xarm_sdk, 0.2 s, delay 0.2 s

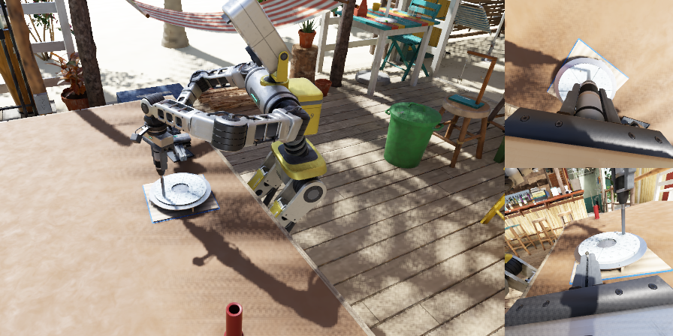R 379 -33 80, -15 98 -12, 99 15 0, 2. L 471 146 177, 0 0 -100, 47 -88 0, 33. Base. Camera 498 1232 873, -25 -79 -55, -96 28 4
right.set_servo_cartesian([379.2, -33.4, 80.3, 178.9, -83.0, 99.5])
right.set_gripper_position(12)
left.set_servo_cartesian([471.0, 145.6, 177.4, -180.0, -0.2, 28.2])
left.set_gripper_position(256)
base.move(0.0, 0.0, 0.0)

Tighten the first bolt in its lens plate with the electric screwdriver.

right.set_servo_cartesian([379.0, -33.7, 80.5, 178.9, -83.0, 99.5])
right.set_gripper_position(3)
left.set_servo_cartesian([471.3, 145.5, 177.4, -179.9, 0.3, 9.4])
left.set_gripper_position(179)
